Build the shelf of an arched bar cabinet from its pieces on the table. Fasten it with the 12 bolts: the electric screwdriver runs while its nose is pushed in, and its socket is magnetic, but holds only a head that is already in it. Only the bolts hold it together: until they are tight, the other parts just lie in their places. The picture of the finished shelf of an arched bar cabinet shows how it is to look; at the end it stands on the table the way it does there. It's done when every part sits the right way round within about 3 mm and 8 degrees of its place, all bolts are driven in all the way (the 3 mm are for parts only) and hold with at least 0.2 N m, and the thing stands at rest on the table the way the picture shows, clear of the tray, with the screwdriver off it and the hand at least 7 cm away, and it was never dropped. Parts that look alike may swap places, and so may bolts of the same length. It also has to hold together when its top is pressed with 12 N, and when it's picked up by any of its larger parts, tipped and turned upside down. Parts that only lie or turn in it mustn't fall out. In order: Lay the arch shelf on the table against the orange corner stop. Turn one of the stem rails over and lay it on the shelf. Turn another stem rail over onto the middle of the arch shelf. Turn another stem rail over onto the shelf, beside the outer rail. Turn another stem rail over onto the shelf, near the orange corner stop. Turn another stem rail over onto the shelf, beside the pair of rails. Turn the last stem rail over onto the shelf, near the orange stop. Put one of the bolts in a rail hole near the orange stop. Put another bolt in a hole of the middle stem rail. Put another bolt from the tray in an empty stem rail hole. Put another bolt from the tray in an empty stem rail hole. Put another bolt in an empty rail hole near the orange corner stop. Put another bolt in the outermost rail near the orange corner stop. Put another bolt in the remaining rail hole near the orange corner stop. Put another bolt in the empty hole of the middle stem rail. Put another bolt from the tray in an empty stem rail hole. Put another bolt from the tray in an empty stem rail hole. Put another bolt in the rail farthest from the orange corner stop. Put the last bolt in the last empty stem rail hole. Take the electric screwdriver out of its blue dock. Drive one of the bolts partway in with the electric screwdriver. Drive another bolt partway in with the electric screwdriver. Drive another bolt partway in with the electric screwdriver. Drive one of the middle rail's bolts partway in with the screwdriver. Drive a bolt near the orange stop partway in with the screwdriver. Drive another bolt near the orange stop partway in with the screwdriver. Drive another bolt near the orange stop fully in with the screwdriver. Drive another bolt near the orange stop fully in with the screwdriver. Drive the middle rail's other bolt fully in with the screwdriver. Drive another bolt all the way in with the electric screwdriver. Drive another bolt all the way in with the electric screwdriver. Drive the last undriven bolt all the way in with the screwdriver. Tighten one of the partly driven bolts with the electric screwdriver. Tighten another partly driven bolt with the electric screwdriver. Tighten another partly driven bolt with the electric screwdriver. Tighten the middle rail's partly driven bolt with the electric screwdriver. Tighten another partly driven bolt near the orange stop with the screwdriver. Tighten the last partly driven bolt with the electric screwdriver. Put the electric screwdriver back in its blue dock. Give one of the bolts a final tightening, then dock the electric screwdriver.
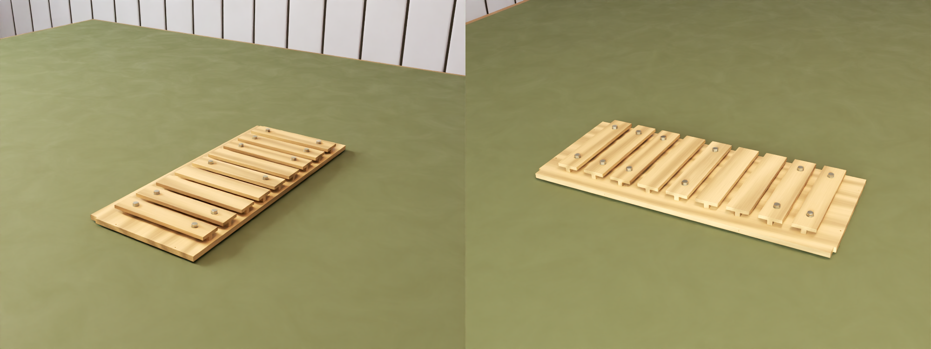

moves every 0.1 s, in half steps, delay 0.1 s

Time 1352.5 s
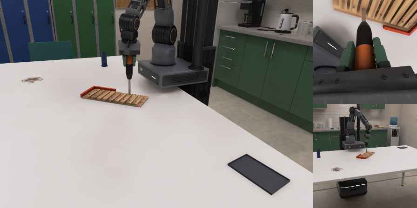C524 R469574529497599515402500479033e502470577

hold
hold
hold
hold
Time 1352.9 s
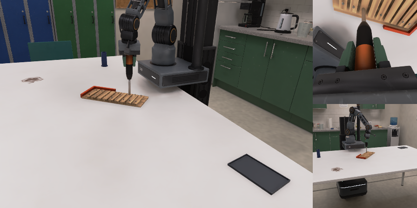C524 R469574529497599515402500479033e502470577

hold
hold
hold
hold
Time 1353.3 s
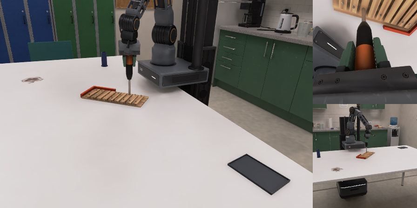C524 R469574529497599515402500479033e502470577

hold
hold
hold
hold
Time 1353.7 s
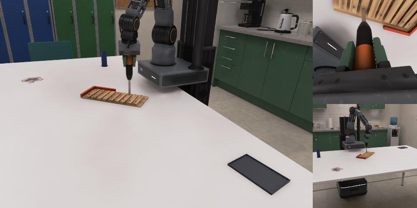C524 R469574529497599515402500479033e502470577

hold
hold
hold
hold
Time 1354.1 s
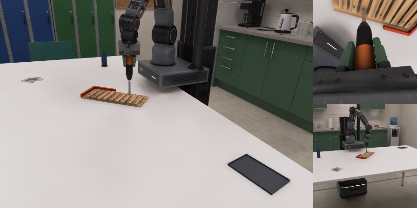C524 R469574529497599515402500479033e502470577

hold
hold
hold
hold
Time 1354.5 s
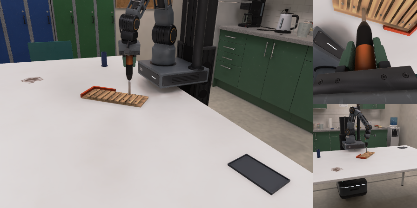C524 R469574529497599515402500479033e502470577

hold
hold
hold
hold
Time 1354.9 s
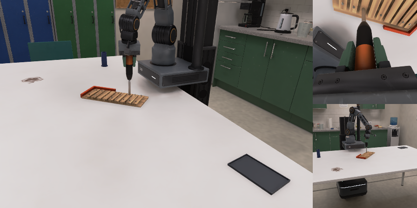C524 R469574529497599515402500479033e502470577

hold
hold
hold
hold
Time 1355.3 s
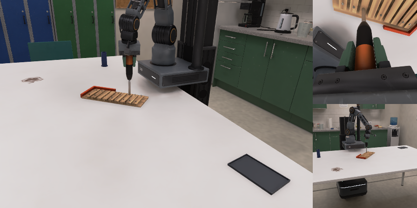C524 R469574529497599515402500479033e502470577

hold
hold
hold
hold
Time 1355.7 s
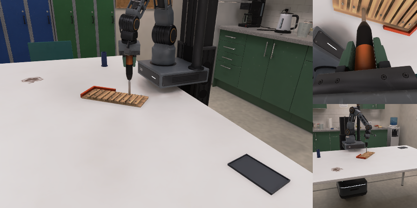C524 R469574529497599515402500479033e502470577

hold
hold
hold
hold
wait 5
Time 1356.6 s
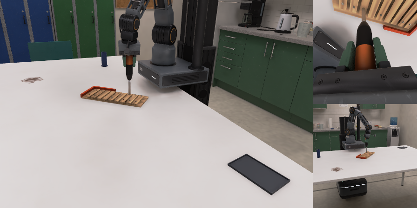C524 R469574529497599515402500479033e502470577

hold
hold
hold
hold
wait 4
